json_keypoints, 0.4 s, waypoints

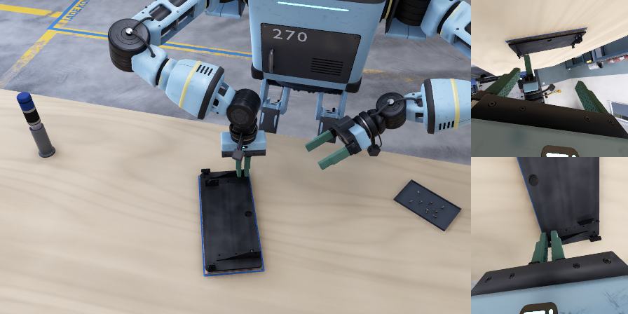R 404 -113 70, 7 2 -100, 29 -96 0, 8. L 389 71 163, 49 -76 -43, 85 31 42, 110. Base. Camera 1185 44 959, -67 -15 -72, -23 97 1
{"right": {"points": [395.9, -115.1, 189.3, 399.6, -99.4, 69.5, 407.9, -126.6, 69.6]}, "left": {"points": [330.6, 162.4, 213.9, 444.6, 91.3, 190.0, 333.7, 50.5, 135.7]}, "base": [0.0, 0.0, 0.000]}

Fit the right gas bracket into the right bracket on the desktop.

{"right": {"points": [395.6, -115.4, 186.3, 399.7, -100.5, 66.6, 407.3, -125.6, 66.6]}, "left": {"points": [330.3, 162.1, 214.0, 444.5, 91.4, 190.1, 333.9, 50.5, 135.5]}, "base": [0.0, -0.2, 0.000]}
